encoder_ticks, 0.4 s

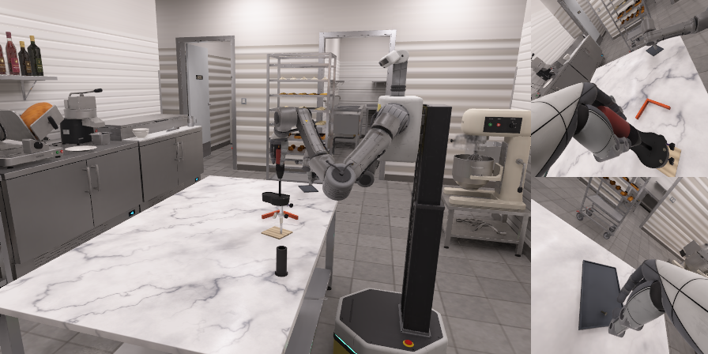R joints 10 12 -1 95 -27 -107 89, 502 -454 806, 0 -1 -100, -9 -100 1, 3, tips 17 37 122, 19 64 124, 6 47 80, -11 44 71. L joints 26 52 -1 131 83 -93 -5, 521 275 1095, 1 -1 -100, -50 86 -1, 28, tips 15 -29 134, 25 -73 135, 7 -74 135, -11 -68 131. Torso joints 794. Base. Camera 136 1793 1424, 28 -93 -24, -96 -29 0
2165,2179,2042,3128,1744,828,3055,3,17,37,122,19,64,124,6,47,80,-11,44,71,2342,2642,2031,3535,2989,989,1990,28,15,-29,134,25,-73,135,7,-74,135,-11,-68,131,794,0,0,2048

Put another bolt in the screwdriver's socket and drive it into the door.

2165,2179,2042,3128,1744,827,3055,3,17,37,122,18,65,123,6,47,80,-11,44,71,2339,2641,2030,3536,2988,990,1989,13,19,-72,114,22,-46,124,7,-59,129,-11,-68,131,794,0,0,2048
